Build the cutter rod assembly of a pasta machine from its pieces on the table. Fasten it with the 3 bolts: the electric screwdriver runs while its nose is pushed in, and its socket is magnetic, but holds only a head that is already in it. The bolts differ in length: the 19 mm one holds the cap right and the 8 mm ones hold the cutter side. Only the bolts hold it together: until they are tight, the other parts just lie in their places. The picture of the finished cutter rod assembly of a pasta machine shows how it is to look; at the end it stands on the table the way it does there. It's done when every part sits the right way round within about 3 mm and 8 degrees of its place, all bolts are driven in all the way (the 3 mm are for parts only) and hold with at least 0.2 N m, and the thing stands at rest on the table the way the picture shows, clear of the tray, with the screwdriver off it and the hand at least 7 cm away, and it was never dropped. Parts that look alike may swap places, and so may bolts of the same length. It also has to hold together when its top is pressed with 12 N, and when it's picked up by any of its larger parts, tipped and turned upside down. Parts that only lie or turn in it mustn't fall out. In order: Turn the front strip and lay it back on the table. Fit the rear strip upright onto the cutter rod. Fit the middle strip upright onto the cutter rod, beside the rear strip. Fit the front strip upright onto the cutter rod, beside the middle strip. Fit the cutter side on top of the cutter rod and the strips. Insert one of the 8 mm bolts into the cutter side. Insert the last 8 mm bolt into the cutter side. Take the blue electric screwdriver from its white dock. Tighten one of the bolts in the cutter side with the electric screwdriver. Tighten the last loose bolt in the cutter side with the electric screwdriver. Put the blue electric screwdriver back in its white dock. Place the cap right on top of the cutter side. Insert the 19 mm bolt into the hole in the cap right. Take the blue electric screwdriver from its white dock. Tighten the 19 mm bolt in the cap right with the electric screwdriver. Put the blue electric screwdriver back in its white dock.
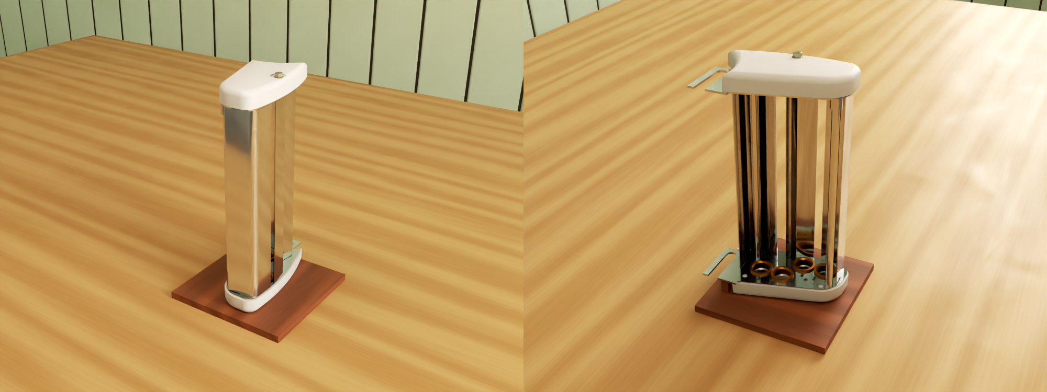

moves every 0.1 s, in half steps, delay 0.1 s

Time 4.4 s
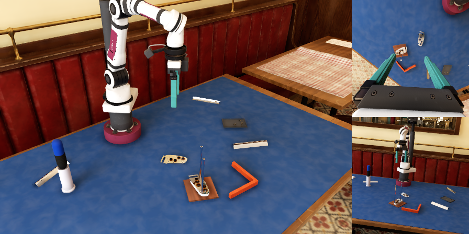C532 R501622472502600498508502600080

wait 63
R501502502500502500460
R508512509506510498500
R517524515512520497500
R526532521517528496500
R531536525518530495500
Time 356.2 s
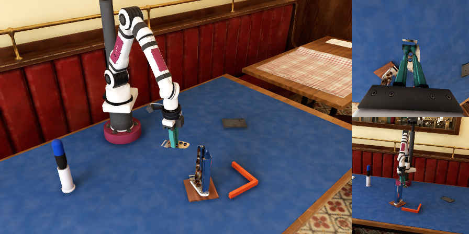C532 R501675483509599510545487588013

R508414447494538502500
R518424443494540506500
R530436440496540508500
R539452436494538506500
R548466430492538505500
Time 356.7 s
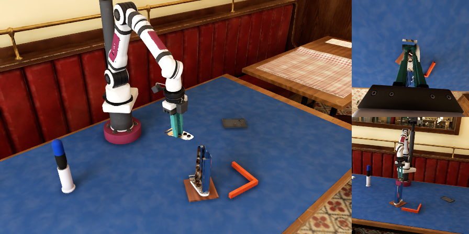C532 R503656471508600502570493571013

R555478428491538504500
R558488428489538502500
R558496431490538499500
R551504435490538499500
R541510442490538499500
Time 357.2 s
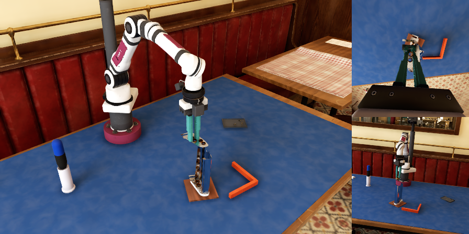C532 R517649451502600494591500540013

R529516453492534498500
R515524471493520497500
R506526487496508498500
hold
hold
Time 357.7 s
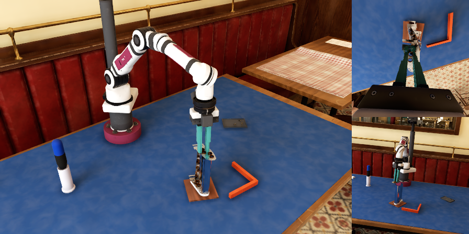C532 R522653441501599488598501519013

hold
hold
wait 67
R500500507495502503500
R500498519489502505500
R499498527486502504500
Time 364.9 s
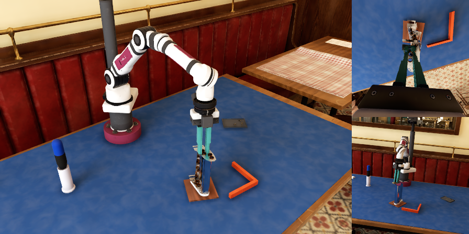C532 R522654442500599485598503518013

R498496530484502505500
R498500533483502507500
R500504536478502510500
R499510532484502508500
R498514523
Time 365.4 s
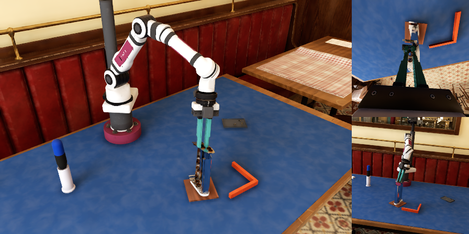C532 R522654450494595469598511515013

R498514511
R501510504500500500500
hold
R500502500
hold
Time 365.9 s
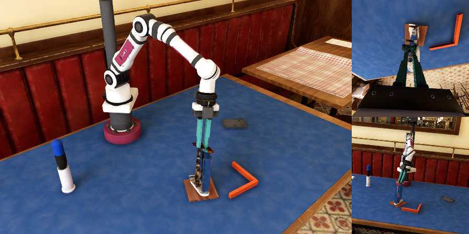C532 R522656452493594468598513515013

hold
hold
hold
hold
R500500500
R500502500
hold
R500502500
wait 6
R500500500497498499500
R499500498494498499500
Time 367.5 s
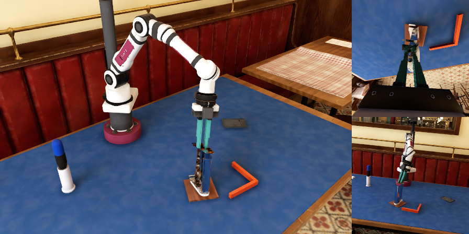C532 R522656452493594468598512515013

R501500497493498500500
hold
R500500500497500499500
hold
hold
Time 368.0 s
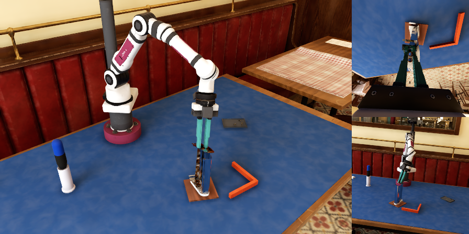C532 R522656452494593464598512515013

hold
hold
R501500497
hold
R499500498
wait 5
R500502500503500501500
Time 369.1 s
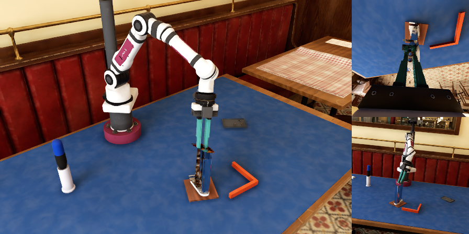C532 R522656452494593464598512515013

R500504500510500501500
R501504502511502502500
R501502502
R498500501
R497500502
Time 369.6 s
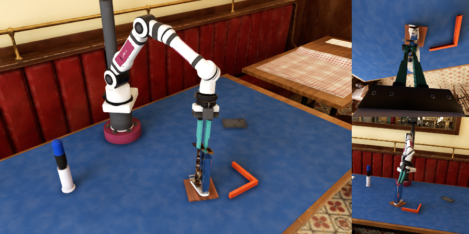C532 R522657452493595470598513515013

hold
R500500500
R499500498502500499500
R496500498501500497500
hold
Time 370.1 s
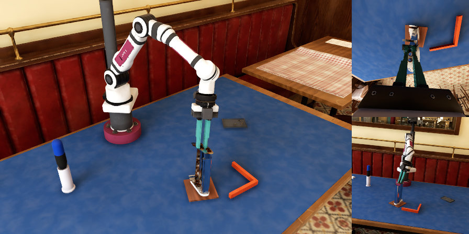C532 R522657452493595470598512515013

R497500499501500497500
R497500499
R497500499
R497500499499500498500
R496500501501500497500
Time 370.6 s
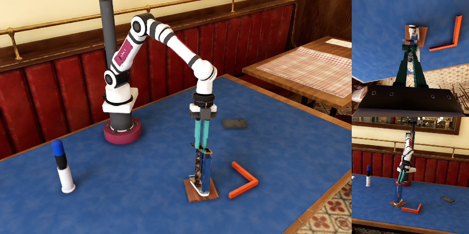C532 R521657452495595470598510515013

R496500501501500497500
R497500499
R497502499501500497500
R500502500501500494500
R500502500503500493500
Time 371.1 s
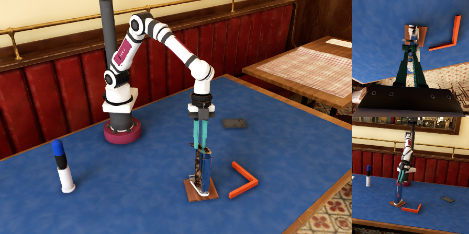C532 R520657452498596471599507515013

R499502498508500495500
R501502497508500495500
R501502497
R499502498
hold
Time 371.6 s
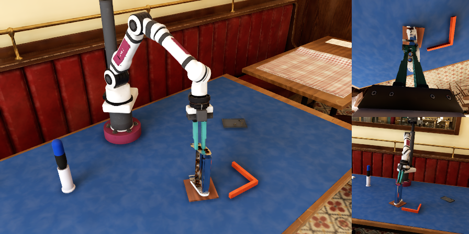C532 R520657452502597475599502516013

hold
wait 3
R500502500502500499500
R500500500506500501500
R500500500506500501500
hold
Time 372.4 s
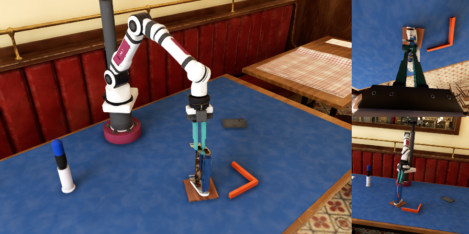C532 R520657452502597478599502516013

R499498498
R501498497
R501500497
R500502500
hold
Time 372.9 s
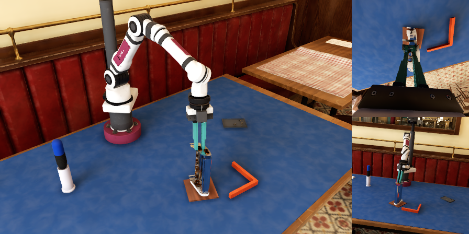C532 R520657452502598478599502516013

hold
hold
R499502503
hold
hold
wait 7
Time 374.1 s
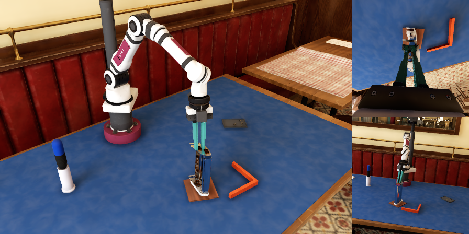C532 R520657452502598478599501516013

hold
hold
hold
hold
hold
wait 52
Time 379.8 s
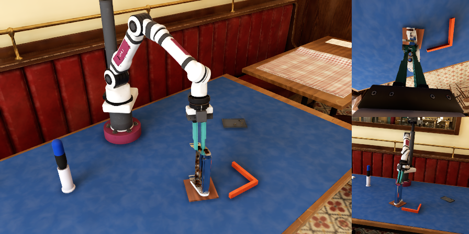C532 R520657452502598478599501516013

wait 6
R500500500497502499500
R499500498496504501500
R499502498501502502500
R499502498506500501500
R500502500508500502500
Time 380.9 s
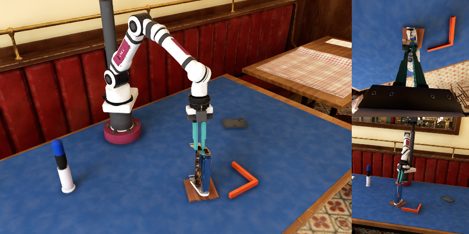C532 R520657452501598478599502514013

R500502500508500502500
R502502499510498501500
R502502499511498498500
R502502499509498499500
R502502499509496499500
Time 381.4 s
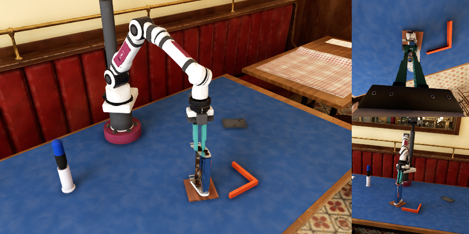C532 R520658452502599487599501515013

R502502499511496498500
R502502499509496496500
R502502499506498498500
R500500500
hold
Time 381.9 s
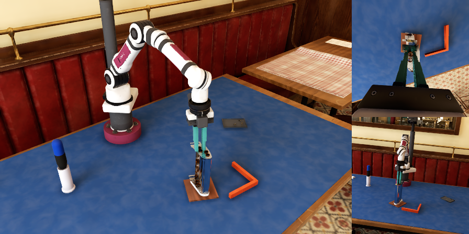C532 R521659452503600494598498518013

hold
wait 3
R501500502503500501500
hold
hold
hold
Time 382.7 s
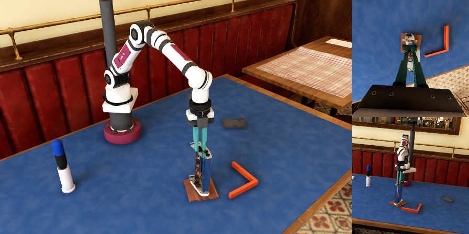C532 R521659452503600495598498518013

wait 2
R500500500500500500504
hold
R500500500500500500509
hold
R500500500500500500515
hold
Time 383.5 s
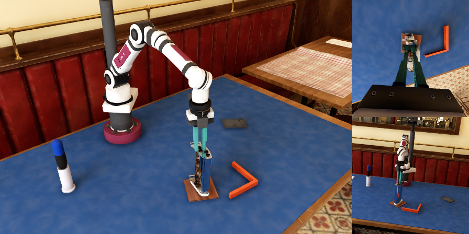C532 R521659452503600495598498518014

R500500500500500500488
hold
hold
hold
hold
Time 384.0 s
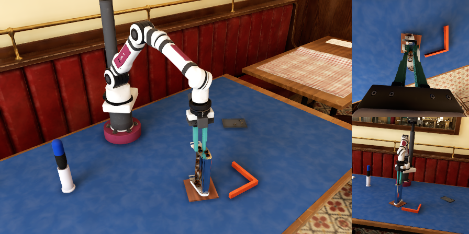C532 R521659452503600495598498518016

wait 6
R500498500
R500496500
R500492500
R500490500
R500486500
R500484500
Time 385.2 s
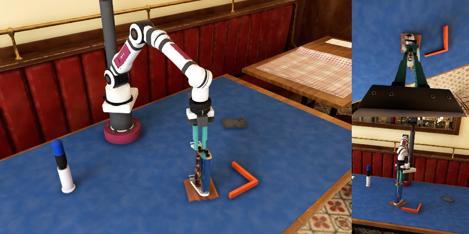C532 R521658452503600495598498518016

hold
hold
hold
R500500500
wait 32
R502500496500500500538
R506502487501500502500
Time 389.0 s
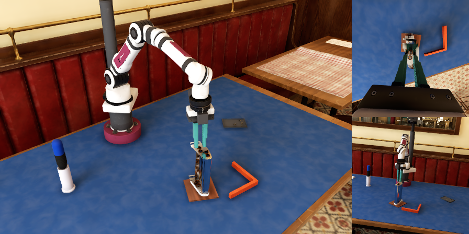C532 R521655452503600495598498518016

R510506479503500505500
R514506474502500506500
R515506471502498506500
R513506472502498506500
R512508475
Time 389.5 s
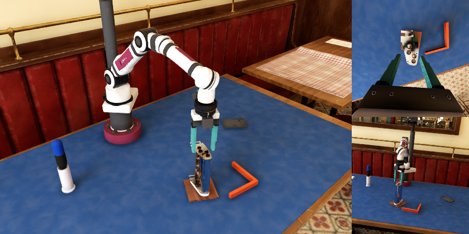C532 R523656447499600497598502518054

R507514486501500502500
R503518493
R500520500
R500518500
hold
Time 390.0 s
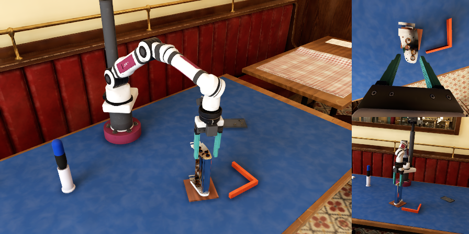C532 R525660444496600498598504519054

hold
R500500500
hold
hold
R500500500500500500497
R500500500500500500496
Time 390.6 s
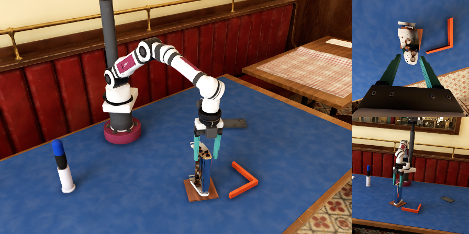C532 R525662444497600498598504519054

hold
R500500500500500500497
hold
R500500500500500500497
hold
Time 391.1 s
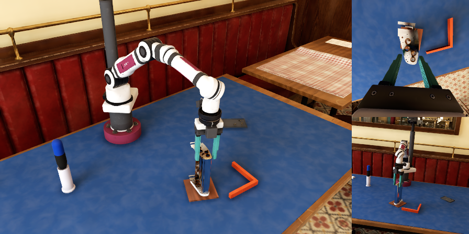C532 R525662444497600498598504519044

R500500500500500500497
hold
R500500500500500500497
hold
R500500500500500500497
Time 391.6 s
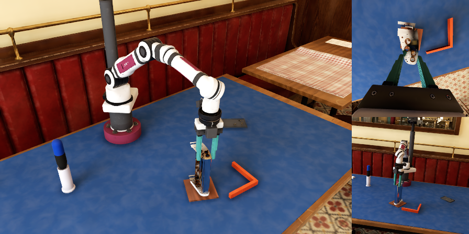C532 R525662444497600498598504519038

hold
hold
R500500500500500500496
R500500500500500500509
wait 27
R498500501500498500500
hold
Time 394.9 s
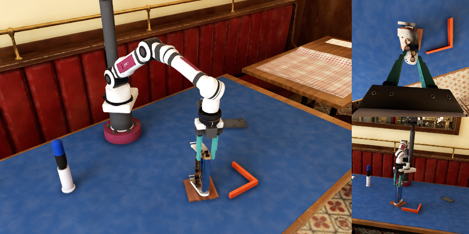C532 R525662444497600498598504519037

hold
hold
hold
hold
R500500500500500500517
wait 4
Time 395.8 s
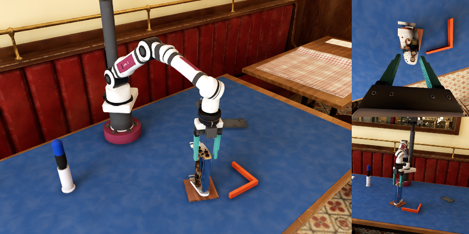C532 R524662444497600498598504519054

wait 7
R500494500
R500488500
R502482499
R502480499
R500484500
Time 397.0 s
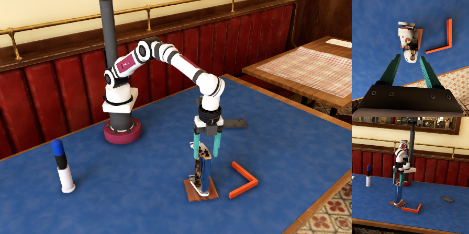C532 R525659444497600498598504519054

R500492500
hold
hold
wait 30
R499500506498496504500
R497500517495490515500
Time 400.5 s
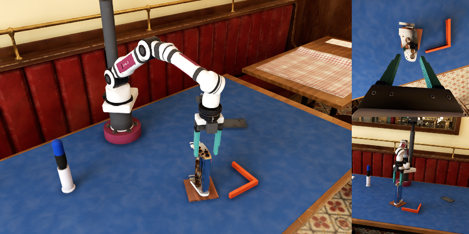C532 R525657444496600498598504520054

R496500524493486522500
R496500527492484524500
R495504522494488520500
R494514513499494513500
R495522503501498504500
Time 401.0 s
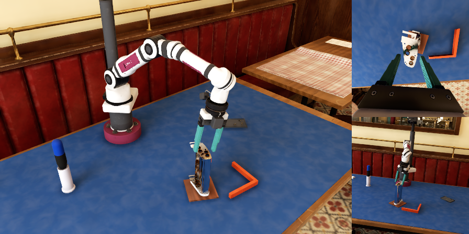C532 R524658449480598491593522529054

R494524499
R496520498
hold
hold
hold
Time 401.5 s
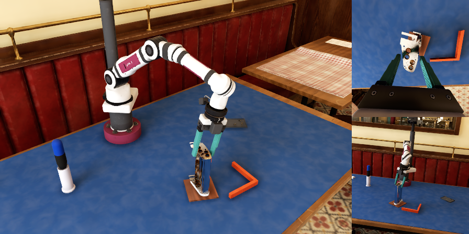C532 R523662449479597491593522530054

hold
R500500500500500500497
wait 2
R500500500500500500497
hold
R500500500500500500497
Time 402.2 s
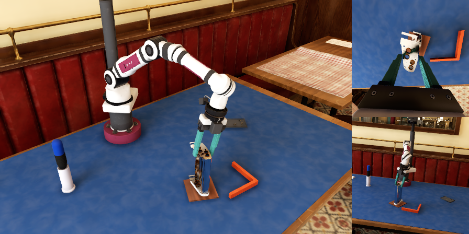C532 R523662449479597491593522530048

hold
R500500500500500500497
hold
hold
hold
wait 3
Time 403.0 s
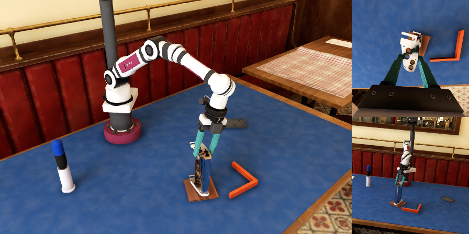C532 R523662449480598492593522530044

hold
hold
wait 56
R500500500500500500511
hold
hold
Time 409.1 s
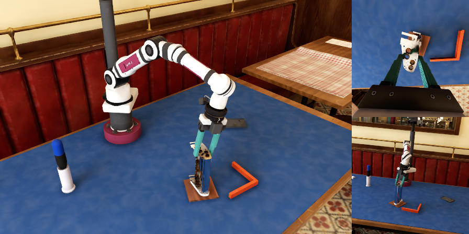C532 R523662449480598492593522530044

hold
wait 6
R500498500
R501490502
R503482501
R506476501
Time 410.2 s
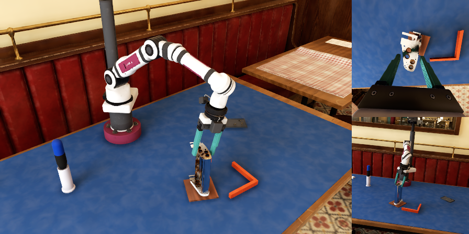C532 R523661449480598491593522530055

R506478501
R504486502
R501494502
R500498500
hold
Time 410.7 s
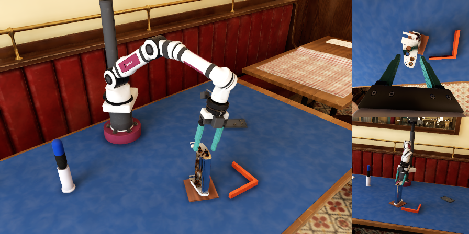C532 R524657449480598492593522530055

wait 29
R500500500500500500460
R500498500500500500460
R500496500500500500460
R502498503503504491460
R508500509507508478470
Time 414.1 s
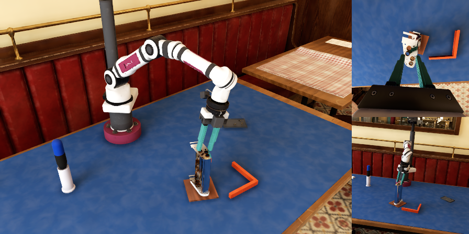C532 R524657449480598492593522530023

R510500512510512472500
R510500512510514472500
R509500511509514470500
R509498511509512470500
R507498507507508478500
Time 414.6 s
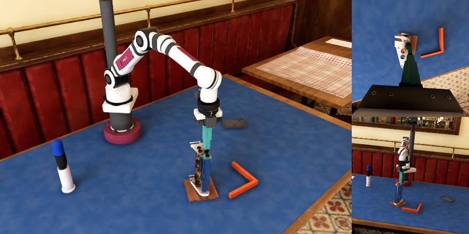C532 R526657452504600500598496520000

R503502505
R500506500
R500506500
R500504500
R500504500
